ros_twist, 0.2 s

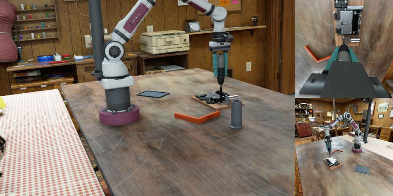R 445 -64 152, 0 -1 -100, 99 -10 1, 32. Camera -315 -1402 450, 29 92 -25, 95 -32 -7

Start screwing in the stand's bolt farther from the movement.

twist: {linear: {x: -0.001, y: -0.003, z: 0.015}, angular: {x: 0.00, y: 0.00, z: 0.00}}
gripper: {position: 0.000}
